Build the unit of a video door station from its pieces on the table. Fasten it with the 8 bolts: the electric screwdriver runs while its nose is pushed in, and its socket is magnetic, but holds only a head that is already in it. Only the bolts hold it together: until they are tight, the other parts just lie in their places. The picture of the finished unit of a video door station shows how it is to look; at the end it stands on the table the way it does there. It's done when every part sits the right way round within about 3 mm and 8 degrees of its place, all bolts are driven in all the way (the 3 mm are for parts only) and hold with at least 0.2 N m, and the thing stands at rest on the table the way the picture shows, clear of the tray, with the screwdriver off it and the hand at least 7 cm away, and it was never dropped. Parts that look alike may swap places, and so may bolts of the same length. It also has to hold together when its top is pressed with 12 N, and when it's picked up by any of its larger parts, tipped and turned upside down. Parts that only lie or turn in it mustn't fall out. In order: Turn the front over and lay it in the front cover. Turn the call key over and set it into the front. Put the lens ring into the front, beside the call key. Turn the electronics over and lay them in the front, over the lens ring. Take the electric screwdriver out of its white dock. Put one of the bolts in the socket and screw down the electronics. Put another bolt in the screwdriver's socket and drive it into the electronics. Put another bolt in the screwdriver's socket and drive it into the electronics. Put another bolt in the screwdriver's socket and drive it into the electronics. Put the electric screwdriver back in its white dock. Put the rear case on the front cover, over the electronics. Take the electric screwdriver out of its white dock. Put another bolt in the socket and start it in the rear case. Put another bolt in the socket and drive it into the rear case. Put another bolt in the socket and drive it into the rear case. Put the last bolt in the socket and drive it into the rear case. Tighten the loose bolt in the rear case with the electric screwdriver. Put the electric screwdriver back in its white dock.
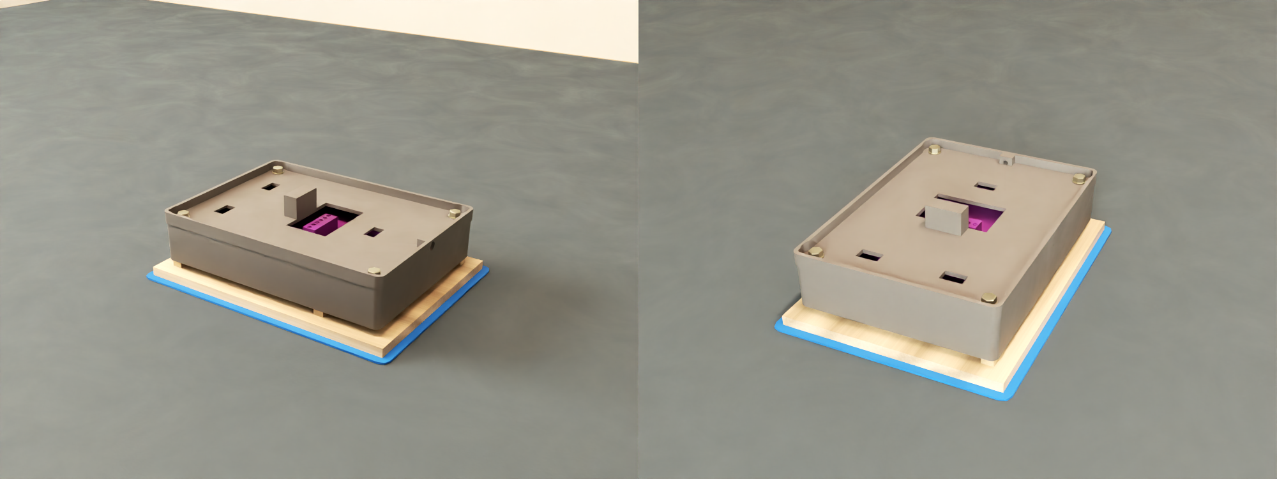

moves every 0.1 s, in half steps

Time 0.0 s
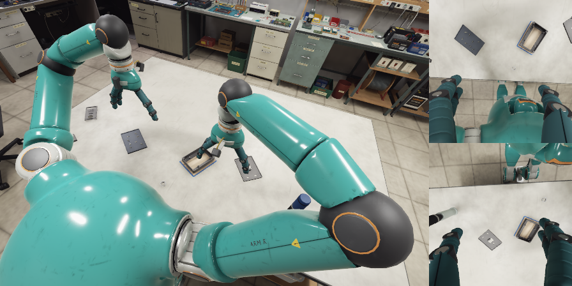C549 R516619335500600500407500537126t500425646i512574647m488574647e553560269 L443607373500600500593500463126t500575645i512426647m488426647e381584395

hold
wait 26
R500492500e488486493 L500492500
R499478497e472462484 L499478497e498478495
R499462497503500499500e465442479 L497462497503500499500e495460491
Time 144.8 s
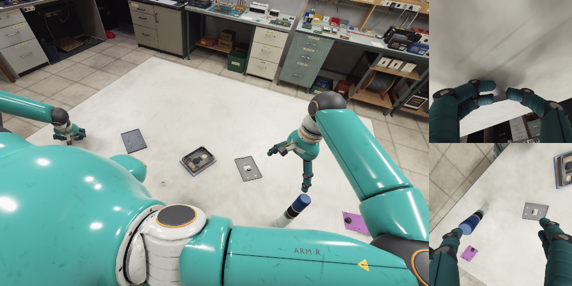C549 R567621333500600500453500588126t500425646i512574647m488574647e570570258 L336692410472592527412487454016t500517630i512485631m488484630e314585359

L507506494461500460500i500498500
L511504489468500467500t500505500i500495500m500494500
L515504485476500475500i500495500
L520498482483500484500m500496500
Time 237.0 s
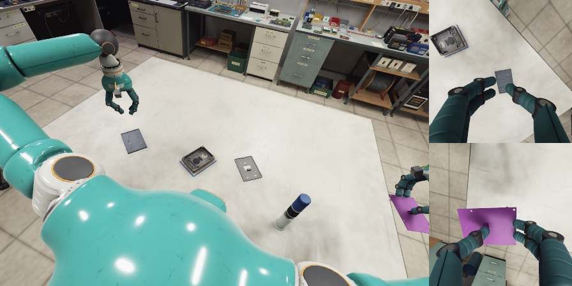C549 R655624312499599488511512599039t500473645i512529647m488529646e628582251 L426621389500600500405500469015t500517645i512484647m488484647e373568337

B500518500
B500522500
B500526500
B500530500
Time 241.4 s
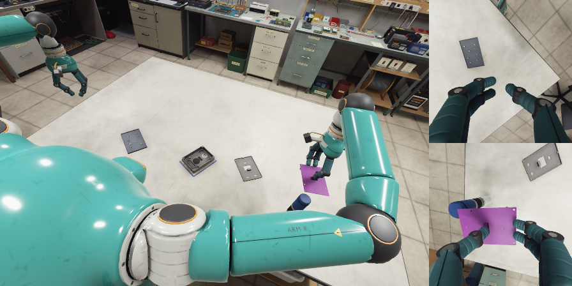C549 R592628339498599488517512598039t500473645i512529647m488529646e573584275 L371621411500600500405500469015t500517645i512484647m488484647e318568359

R428540543502516501500
R422540546502516501500
R421540545500516500500
R420542547500518500500
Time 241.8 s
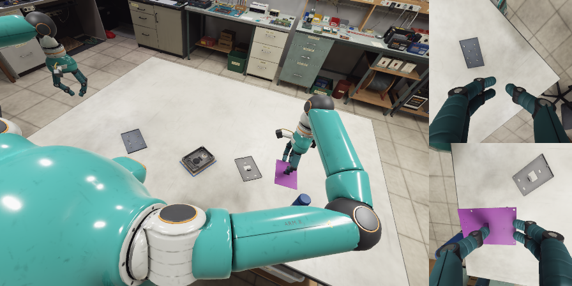C549 R575637349498599489529512595039t500473645i512529647m488529646e573590281 L371621411500600500405500469015t500517645i512484647m488484647e318568359

R422542547502518501500
R422542546502516501500
R421542545500516500500e489528547
R420542547499516502500
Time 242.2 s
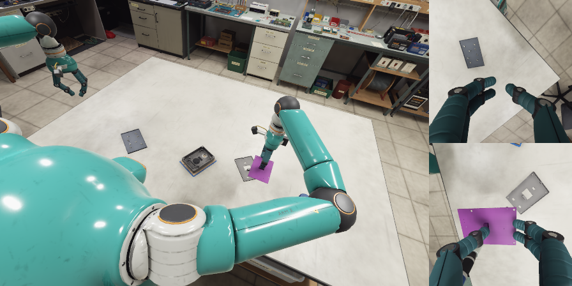C549 R557647359496599489540511591039t500473645i512529647m488529646e571597291 L371621411500600500405500469015t500517645i512484647m488484647e318568359

R420542547501516503500
R422542547502516501500
R422540547500518500500
R422540546500518500500
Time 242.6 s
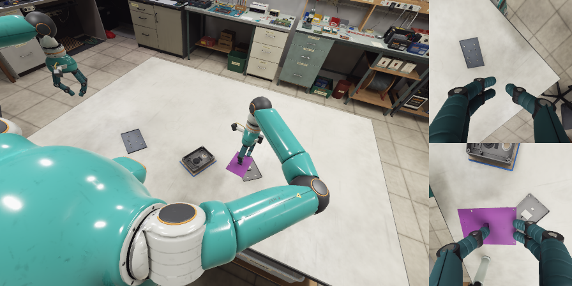C549 R540656369494599490552512585039t500473645i512529647m488529646e566605303 L371621411500600500405500469015t500517645i512484647m488484647e318568359

R422542546500516500500
R422542546500516500500
R420540547502516501500
R420542547502516501500
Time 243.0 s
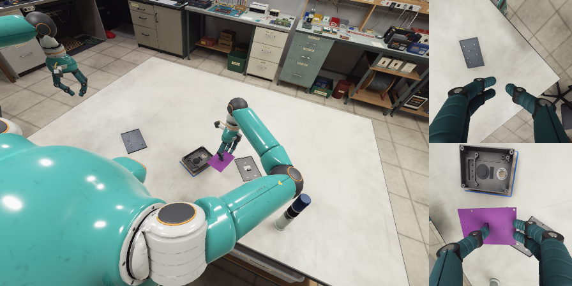C549 R523665380493599491562512578039t500473645i512529647m488529646e558613315 L371621411500600500405500469015t500517645i512484647m488484647e318568359

R420544547500516500500
R423544544500516500500
R428540542502516501500
R440538535502514501500e452516536
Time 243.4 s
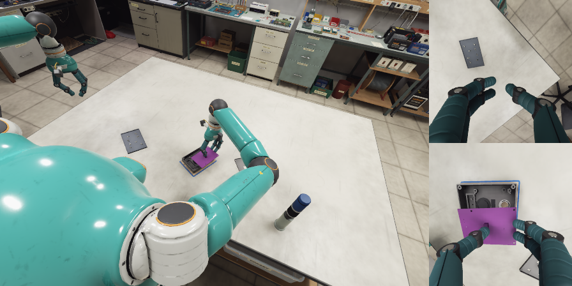C549 R506674389492599492571512570039t500473645i512529647m488529646e546619326 L371621411500600500405500469015t500517645i512484647m488484647e318568359

R452536527500510500500
R471528518500506500500
R486522507
R497512503
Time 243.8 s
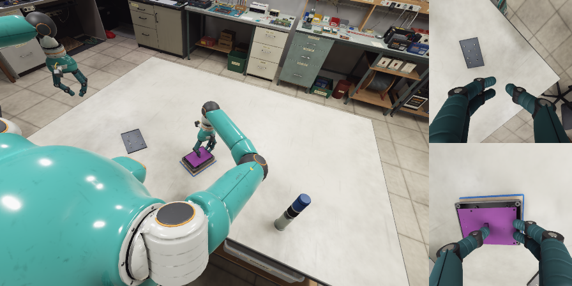C549 R501680392491599491573512567039t500473645i512529647m488529646e539621330 L371621411500600500405500469015t500517645i512484647m488484647e318568359

R498504499502500501500
hold
hold
hold
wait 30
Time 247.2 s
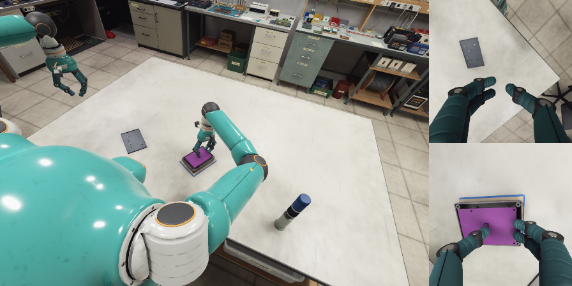C549 R501680392491599492573512567039t500473645i512529647m488529646e539622330 L371621411500600500405500469015t500517645i512484647m488484647e318568359

R500502500500504500500
R500504500498508499500
R501506498498508499500
R501508498500506500500
